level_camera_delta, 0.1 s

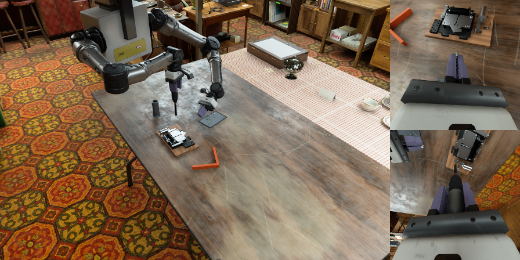R -115 788 1359, 0 100 -1, -47 -1 -88, 32. L 8 999 1425, -57 47 -67, -65 24 72, 2. Base. Camera 1083, -1 62 79, 100 2 0

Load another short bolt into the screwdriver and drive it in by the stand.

R542492519500526500468 L501500501500500500498 B500500500
